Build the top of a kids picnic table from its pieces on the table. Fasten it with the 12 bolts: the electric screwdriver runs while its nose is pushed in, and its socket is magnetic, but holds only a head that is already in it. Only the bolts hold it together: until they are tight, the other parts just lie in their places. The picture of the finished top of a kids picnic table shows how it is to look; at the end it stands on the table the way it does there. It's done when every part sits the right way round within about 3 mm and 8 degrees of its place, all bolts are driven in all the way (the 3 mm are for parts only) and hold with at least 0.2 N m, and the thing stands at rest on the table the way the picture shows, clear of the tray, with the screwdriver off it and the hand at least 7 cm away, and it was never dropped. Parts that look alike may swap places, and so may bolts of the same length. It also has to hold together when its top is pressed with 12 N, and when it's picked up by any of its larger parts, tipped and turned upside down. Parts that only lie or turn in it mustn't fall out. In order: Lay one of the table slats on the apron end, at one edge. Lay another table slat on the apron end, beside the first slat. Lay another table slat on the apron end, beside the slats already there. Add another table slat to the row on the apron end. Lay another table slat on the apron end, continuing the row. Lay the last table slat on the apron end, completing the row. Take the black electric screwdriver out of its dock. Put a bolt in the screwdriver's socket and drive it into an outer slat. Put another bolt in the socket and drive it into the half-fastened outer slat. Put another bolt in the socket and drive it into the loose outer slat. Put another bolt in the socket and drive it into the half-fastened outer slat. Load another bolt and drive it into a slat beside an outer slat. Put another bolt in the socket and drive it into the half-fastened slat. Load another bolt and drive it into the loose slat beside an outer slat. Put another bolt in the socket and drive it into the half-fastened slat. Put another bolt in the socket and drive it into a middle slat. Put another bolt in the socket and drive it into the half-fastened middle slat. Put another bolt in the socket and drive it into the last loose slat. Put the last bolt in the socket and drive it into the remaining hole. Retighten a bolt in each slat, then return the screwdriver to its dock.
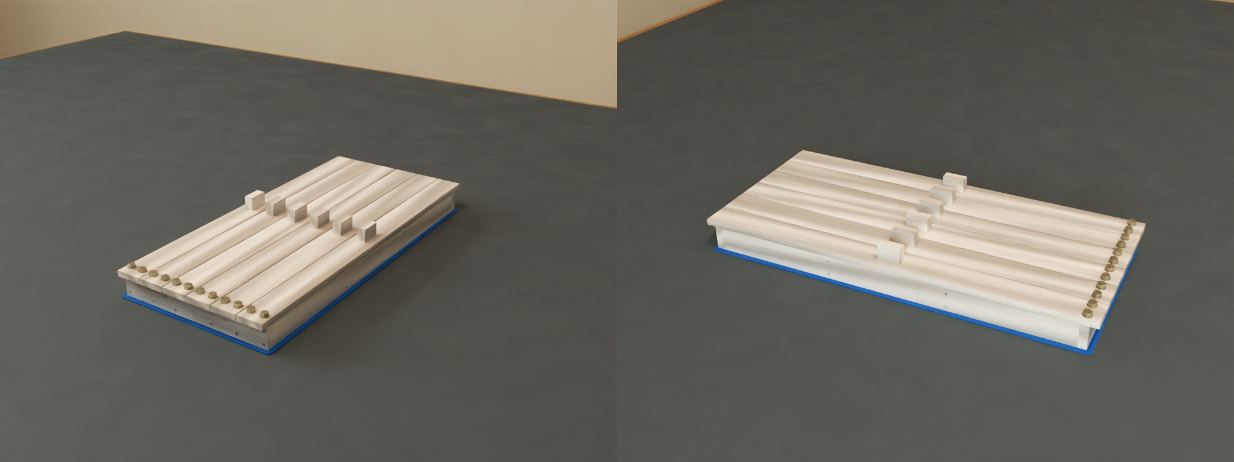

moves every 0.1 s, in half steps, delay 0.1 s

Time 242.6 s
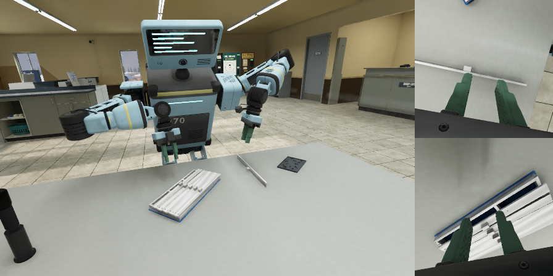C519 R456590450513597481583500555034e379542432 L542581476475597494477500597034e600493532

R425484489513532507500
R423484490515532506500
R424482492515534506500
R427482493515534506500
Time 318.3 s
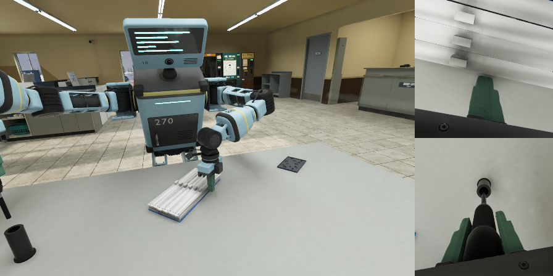C519 R366554360501600501401501486034e355520433 L499612423500600499551501586000e558534468

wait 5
L498500501
hold
L497500502
L497500502
L497500502
L497500502
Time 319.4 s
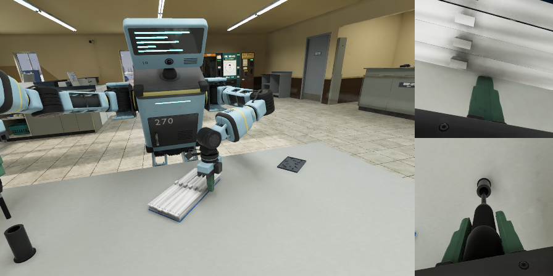C519 R366554360501600501401501486034e355520433 L498612424500600499551501586000e558534468

L497500502
L497500502
L497500504
L497500504
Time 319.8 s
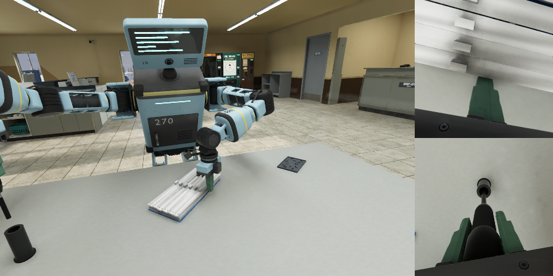C519 R366554360501600501401501486034e355520433 L498612424500600499551501586000e558534468

L497500502
L497500502
L497500502
L497500504
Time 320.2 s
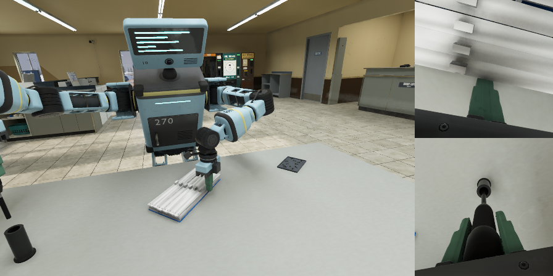C519 R366554360501600501401501486034e355520433 L497612424500600499551501586000e557534467

L497500504
L497498502
L500500500
hold
hold
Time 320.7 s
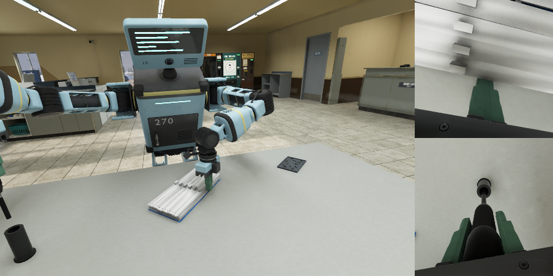C519 R366554360501600501401501486034e355520433 L497612425500600499551501586000e557534467

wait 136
L500498500
R508498502 L503492498
R519500505500502500500 L510482494
R539504512500506500500 L514464497
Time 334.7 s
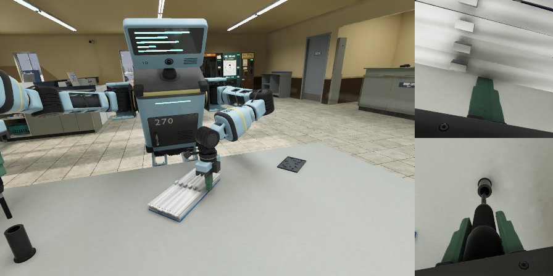C519 R367554360501600501401501486034e355520433 L497611424500600499551501586000e557534467

R560506517500510500500 L515444503500500500514
R579508522500512500500 L534444520500502500510
R592510524500512500500 L559456536500502500514
R597512526500514500500 L578470548500504500500
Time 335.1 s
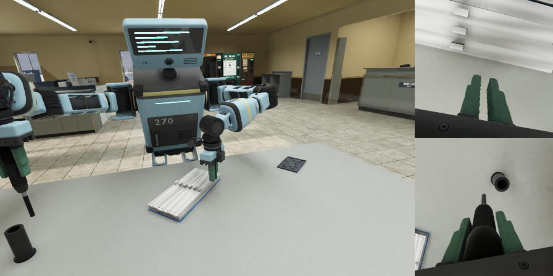C519 R381556364500600500400500493034e354523433 L503600427500600499552501586010e562529471

R597512526502514499500 L586478550502504499520
R598512527502514499500e525496491 L589484553502504499500e568486576
R598510527500514500500 L590486555500504500510
R597508526499512498500 L590484555500504500500
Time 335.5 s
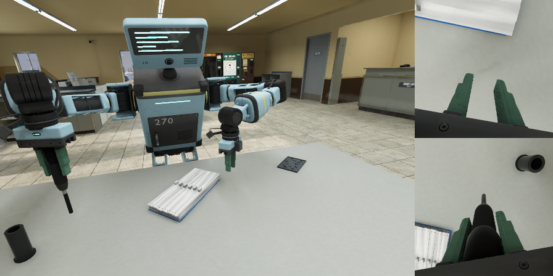C519 R402559370500600501400500504034e359524431 L522596438500600499554501584037e577525486

R596510524501512497500 L590484555502504499510
R596512524500514500500 L590484555502506499500
R597512526500514500500 L590486557502506499510e540500599
R595512527500514500500 L590486557
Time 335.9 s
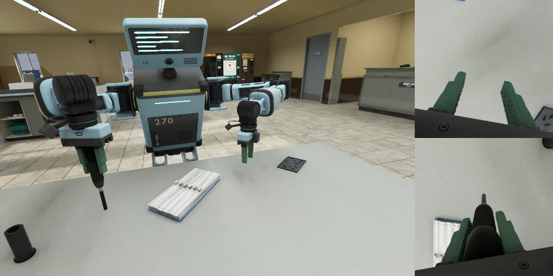C519 R423562375500600501401500514034e368525428 L542592450500600499557501582057e590526506

R596510524500514500500 L591484556500504500511
R594518525500514500500 L590488557
R595510527499514498500 L590484555500504500510
R596510528500512500500 L589484556502506499500
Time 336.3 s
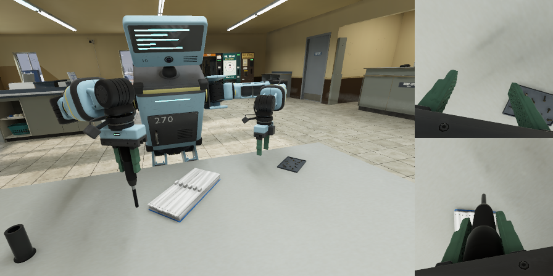C519 R444565381501600501403500525034e381525425 L562589462499600499560501580079e596527529

R595510527500512500500 L590484555502504499510e500522585
R587512524500512500500e569502500 L592484554500504500500
R576510521500512500500 L590484555500504500508
R554500515499508498500 L583484550502504499500
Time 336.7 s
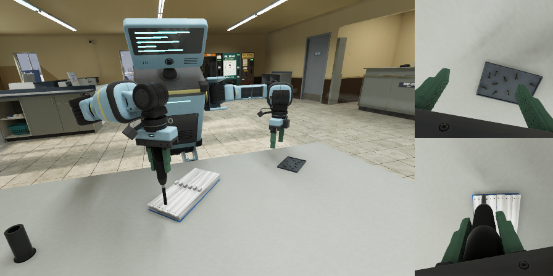C519 R464568386500600501406500534034e397527425 L581586474499600499563502578099e595531549

R534502511500504500500 L576488545502504499503e490514547
R515502503500502500500 L557492532
R505500502 L537494521
R500496500 L518496511
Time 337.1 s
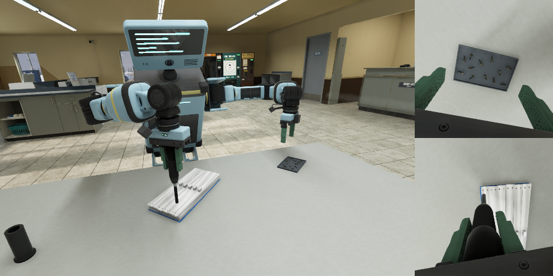C519 R471569388500600501407500537034e404527425 L596583483499600499564501576104e593534559

L506500506
hold
hold
hold
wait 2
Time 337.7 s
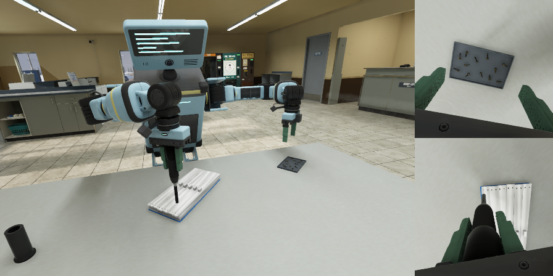C519 R470569388501600501407500537034e404527425 L597583484500600500564501577104e593534561

L500500500500502500500
hold
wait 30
L500500500500498500503
L499504498500492500500
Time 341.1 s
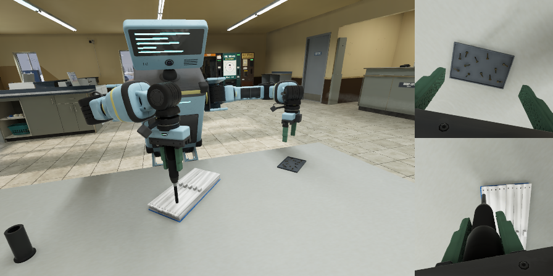C519 R470569388501600501407500537034e404527425 L597583484500600500565501576104e593534561

R502498499 L499508498500484500488
L500512496500474500500
L502516495500468500491
L502518495500464500500
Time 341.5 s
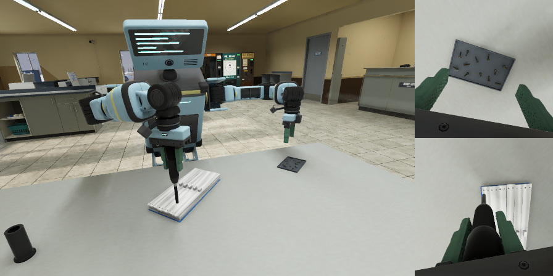C519 R471569388501600501407500537034e404527425 L597585483500600500555501583095e593534560

L500518496499462498493
L499518494499462498500
L501518493500464500493
L501518493500464500500
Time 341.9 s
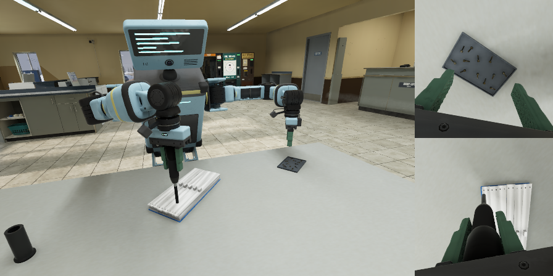C519 R471569388501600501407500537034e404527425 L597589482500600499530501595082e593534559

L502518495500462500494
L500518496500462500500
L500516496500464500493
L501516493498464501500
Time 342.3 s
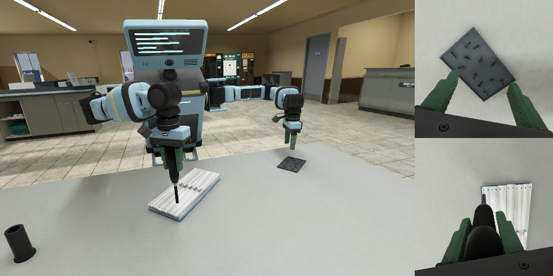C519 R471569388501600501407500537034e404527425 L597593481500600500502500600069e594534558

L501518493498462501493
L501518493500462500500
L501518493500462500493
L499518494500464500500
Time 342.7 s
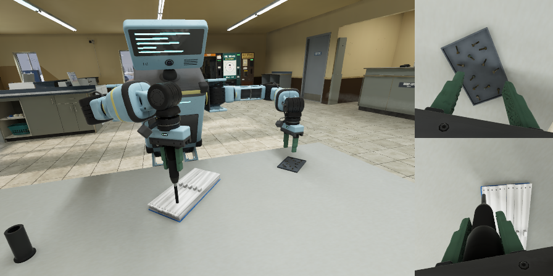C519 R471569388501600501407500537034e404527425 L598596479500600499474501596055e594534556

L499518494499464498494
L502518495499464498500
L500518496500462500493
L500518496500462500500
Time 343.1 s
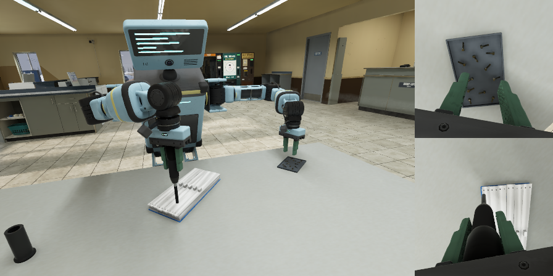C519 R471569388501600501407500537034e404527425 L598601478501600499448501586042e595534554

L501518493500464500493
L501518493500462500500
L502516495500462500494
L502518495500464500500
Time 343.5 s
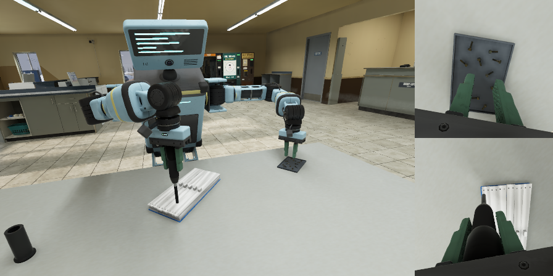C519 R471569388501600501407500537034e404527425 L598604476500600500426500567028e595534552

L499518494500464500493
L499518494500464500500
L500516496500466500500
L501512497500476500500
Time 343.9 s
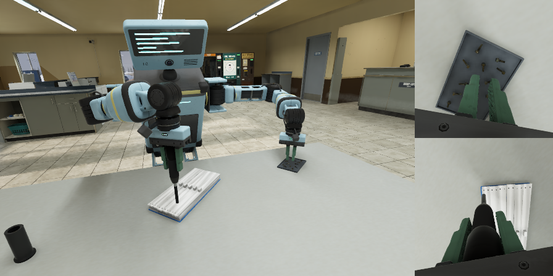C519 R471569388501600501407500537034e404527425 L598608475500600500410500544015e595535550

L501506497500484500500
hold
L500500500499498498503
L500500500
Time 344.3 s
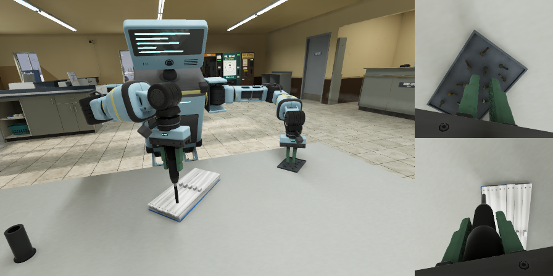C519 R471569388501600501407500537034e404527425 L598610474500600500405500532015e596535549

L500500500500500500494
hold
hold
hold
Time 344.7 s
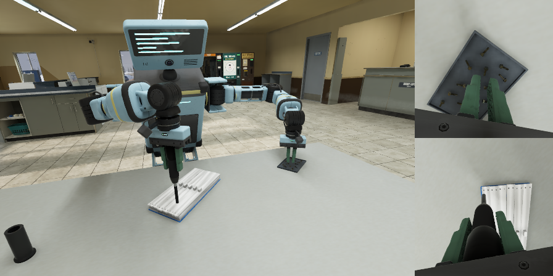C519 R471569388501600501407500537034e404527425 L598610474501600500405501532012e596535549

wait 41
L500504500500498500500
L500510500500494500500
L498516501500490500500
L498518501500490500500
L500516500498492501500
